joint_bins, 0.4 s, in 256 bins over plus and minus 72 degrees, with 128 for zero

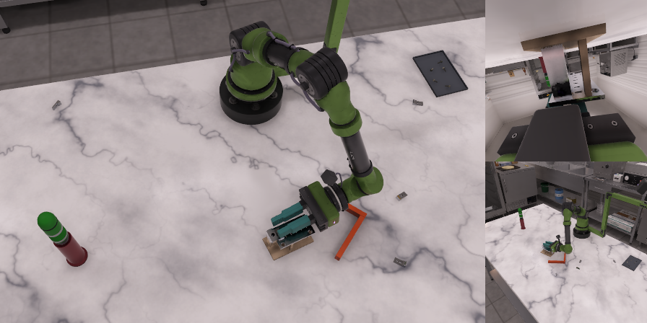R joints -15 53 15 106 -122 119 -60, 411 -22 79, 24 -96 -15, 97 24 0, 20. Camera 816 -187 1096, -49 10 -86, 20 98 0

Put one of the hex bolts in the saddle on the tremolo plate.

128 128 128 128 128 128 128 21
